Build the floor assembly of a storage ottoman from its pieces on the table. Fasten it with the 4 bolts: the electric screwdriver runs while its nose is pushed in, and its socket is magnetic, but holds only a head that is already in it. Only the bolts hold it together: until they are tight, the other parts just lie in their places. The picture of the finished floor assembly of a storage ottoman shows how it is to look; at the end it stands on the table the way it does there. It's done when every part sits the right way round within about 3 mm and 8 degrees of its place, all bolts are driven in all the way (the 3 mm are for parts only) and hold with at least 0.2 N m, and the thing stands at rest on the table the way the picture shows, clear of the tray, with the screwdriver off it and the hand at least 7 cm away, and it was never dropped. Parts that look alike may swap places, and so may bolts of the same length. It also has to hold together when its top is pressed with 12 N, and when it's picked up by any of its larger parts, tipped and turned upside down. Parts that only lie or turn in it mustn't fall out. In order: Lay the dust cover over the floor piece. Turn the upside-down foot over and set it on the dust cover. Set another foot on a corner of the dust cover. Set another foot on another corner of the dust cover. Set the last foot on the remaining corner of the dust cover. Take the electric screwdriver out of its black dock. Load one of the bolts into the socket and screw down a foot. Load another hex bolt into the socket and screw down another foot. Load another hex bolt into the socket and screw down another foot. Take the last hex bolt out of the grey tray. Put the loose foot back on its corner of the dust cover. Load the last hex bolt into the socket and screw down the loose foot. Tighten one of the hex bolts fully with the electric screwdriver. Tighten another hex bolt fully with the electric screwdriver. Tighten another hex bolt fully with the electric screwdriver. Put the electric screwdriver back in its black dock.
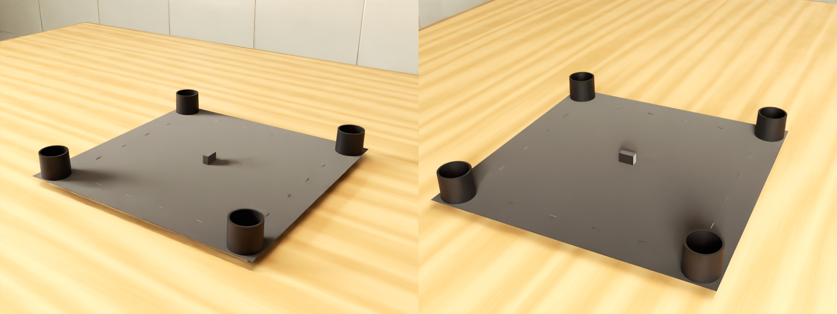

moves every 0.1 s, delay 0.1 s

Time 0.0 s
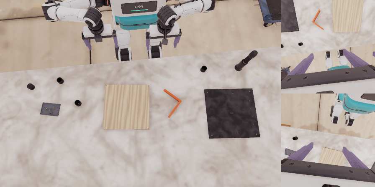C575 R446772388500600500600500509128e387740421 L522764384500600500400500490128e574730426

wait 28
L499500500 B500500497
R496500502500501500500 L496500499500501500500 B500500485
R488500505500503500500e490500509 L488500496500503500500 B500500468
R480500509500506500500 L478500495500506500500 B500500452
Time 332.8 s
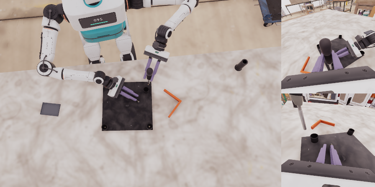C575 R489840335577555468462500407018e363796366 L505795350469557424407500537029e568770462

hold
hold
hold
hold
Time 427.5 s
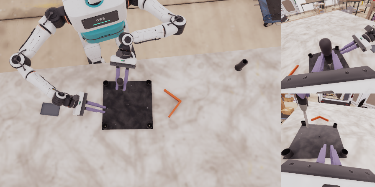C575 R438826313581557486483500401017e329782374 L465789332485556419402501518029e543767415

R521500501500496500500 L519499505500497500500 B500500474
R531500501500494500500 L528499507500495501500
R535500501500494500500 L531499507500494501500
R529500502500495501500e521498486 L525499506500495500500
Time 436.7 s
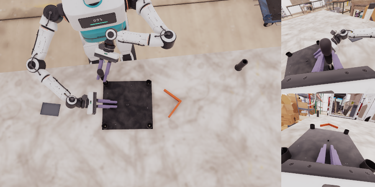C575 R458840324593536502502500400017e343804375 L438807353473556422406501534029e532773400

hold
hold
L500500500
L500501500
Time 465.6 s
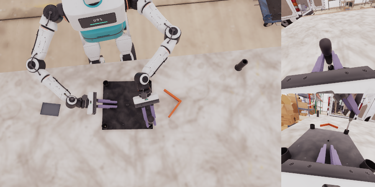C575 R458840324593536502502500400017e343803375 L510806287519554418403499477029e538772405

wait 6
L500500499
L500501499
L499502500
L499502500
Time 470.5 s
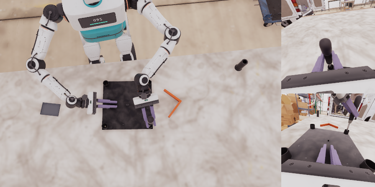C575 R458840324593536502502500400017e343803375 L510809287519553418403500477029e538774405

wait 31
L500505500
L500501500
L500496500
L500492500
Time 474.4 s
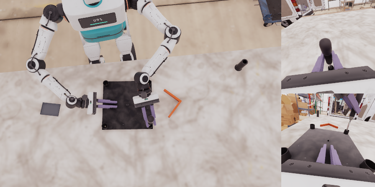C575 R458840324593536502502500400017e343803375 L510802287519554418403499477029e538770405

L501469525500493500500
L501480539501489500500
L501491548501487500500
L501497551501486500500
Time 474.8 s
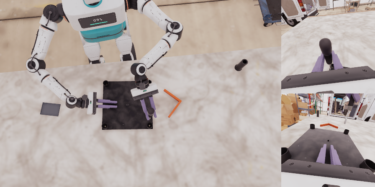C575 R458840324593536502502500400017e343803375 L510791298527555421405499467029e540764408

L501500551501485500500
L501501551501485500500
L502501552501485500500
L502500552501485500500e498486502
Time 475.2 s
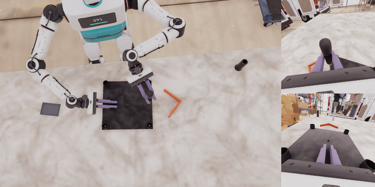C575 R458840324593536502502500400017e343803375 L510790323545555429416499446029e543761411

L501501551501485500500e495475504
L500502551501485500500e492469505
L501506548502487500500e491470505
L501510541502489500500e491474504
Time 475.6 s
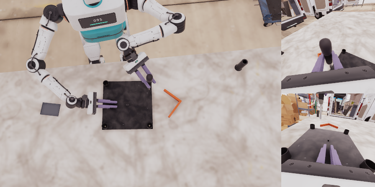C575 R458840324593536502502500400017e343804375 L511790342557555439427499431029e542752413

L501513528501491500500e491483501
L501514514e494491500
L500511504
hold
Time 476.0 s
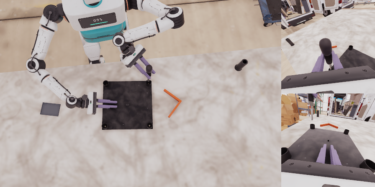C575 R458840324593536502502500400017e343804375 L511795355564556447436500423029e539744414

hold
hold
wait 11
L500503500
L501508500e498497500
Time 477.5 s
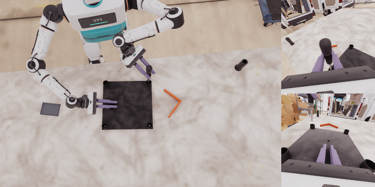C575 R458840324593536502502500400017e343803375 L511796355564556447436501423029e538744413

L501514499e497495500
L501519499e495495499
L500520500e495496498
L500516500e495497497
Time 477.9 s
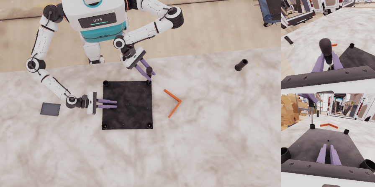C575 R458840324593536502502500400017e343804375 L512802355564556447436501423029e537743413

L500510500
hold
hold
hold
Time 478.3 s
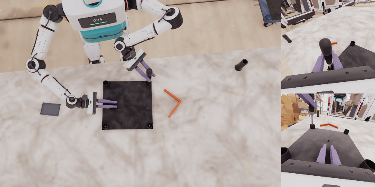C575 R458840324593536502502500400017e343803375 L512807355564556447436501423029e536743412

hold
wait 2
Le498497501
L500500499e497494501
L500500499e496493501
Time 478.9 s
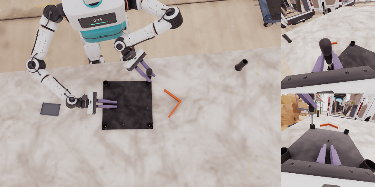C575 R458840324593536502502500400017e343803375 L512807355564556447436501423029e536742412

L500501500e496492501
L500502500
L500502500
L500503500
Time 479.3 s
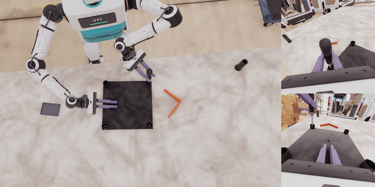C575 R458840324593536502502500400017e343803375 L512808355564556447436501423029e534740412

L500504500
L500505500
L500507500
L500508500
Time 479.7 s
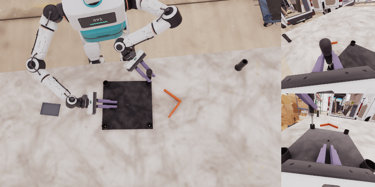C575 R458840324593536502502500400017e343803375 L512809355564556447436501423029e534741412

hold
hold
hold
hold
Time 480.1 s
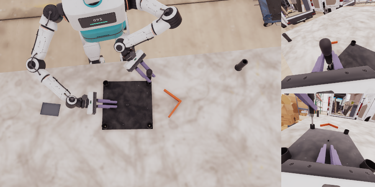C575 R458840324593536502502500400017e343803375 L512809355565556448437500422029e534741411

hold
hold
hold
L500505500
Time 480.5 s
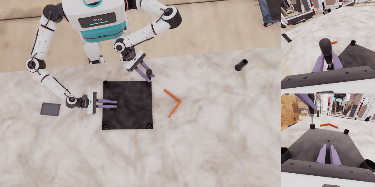C575 R458840324593536502502500400017e343803375 L512809355564556447436501423029e534741411

hold
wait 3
L500505499
hold
hold
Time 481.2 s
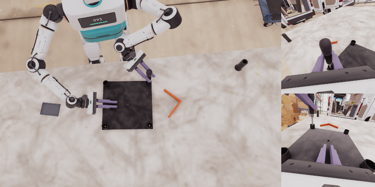C575 R458840324593536502502500400017e343803375 L512810355564556447436501423029e534741411

L500505500
hold
Le503507499
hold
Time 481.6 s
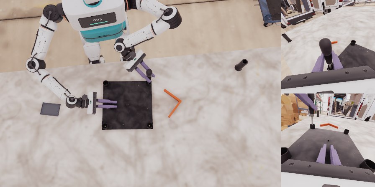C575 R458840324593536502502500400017e343803375 L512810355564555447436501423029e534741411

hold
hold
hold
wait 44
L500502500
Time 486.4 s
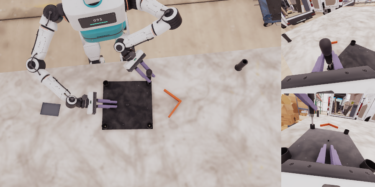C575 R458840324593536502502500400017e343803375 L512810355564555447436501423029e534743411

L500498500
L500494500e500493504
L500489500e497485508
R499502501 L500479500e496480511
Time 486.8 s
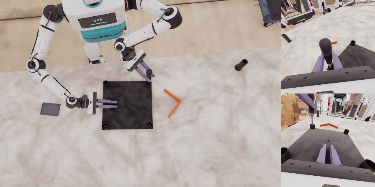C575 R458840324593536502502500400017e343803375 L512808355564556447436501423029e534741412

R499497501 L499473500
R498486501500500501506 L506469501500499500500
R497472502 L518465504500497500500
R494465509500500500515 L531468507499495500500
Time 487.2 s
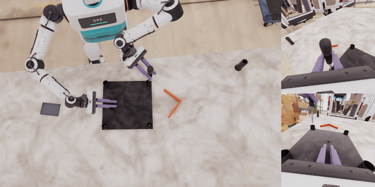C575 R457836325593537502502500400017e342802375 L514796355564556448437501422029e535734418

R489462518 L543479509499493500500
R484462524500499500514 L550489510500493499500
R482464527 L552492510500492499500
R483468527500500500511 L552494511500492499500e523510529
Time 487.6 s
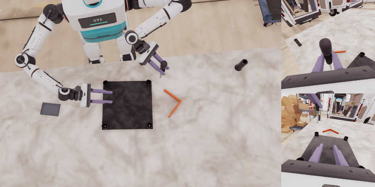C575 R452819333593537502502500400046e332793377 L533788359569556455445501417029e546734430

R485472524 L551495512500492499500
R488478519500499500503 L550495512499492500500
R492486512 L550495511499492500500
R496493506 L550495511500492499500
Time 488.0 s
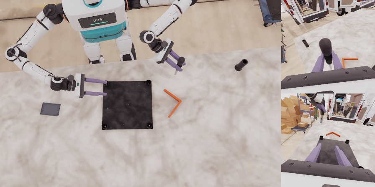C575 R446808342593538501502500400060e322786383 L556786364574556463455500411029e556740443

L550495511500492499500e511513523
Re500498500 L551495511500493499500
R500500500 L551494512500493499500
L551494512499492499500e509519515
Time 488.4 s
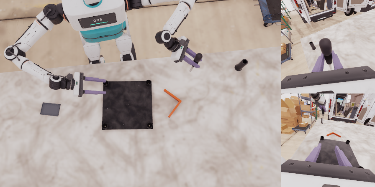C575 R445807343593538502502500400060e321785384 L579784369578556472466501406029e561747453

L551495511499492500500
L551495511500492500500
L551494511500493499500
L550495511500493499500e504513503
